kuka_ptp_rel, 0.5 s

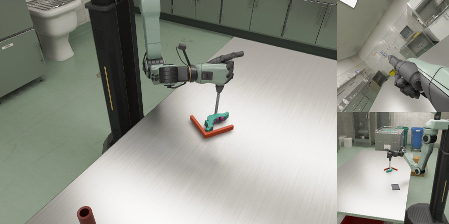R joints 53 6 115 86 -88 24, 511 -140 1001, 34 94 -11, 94 -33 8, 0, tips 80 114 95, 29 41 75, 7 38 74, -15 40 80. Torso joints 539. Base. Camera 694 -1130 1542, -33 71 -63, 91 41 -1

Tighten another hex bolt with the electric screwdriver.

PTP_REL {A1 -4.97, A2 -4.34, A3 6.86, A4 -7.23, A5 -2.11, A6 -4.91}
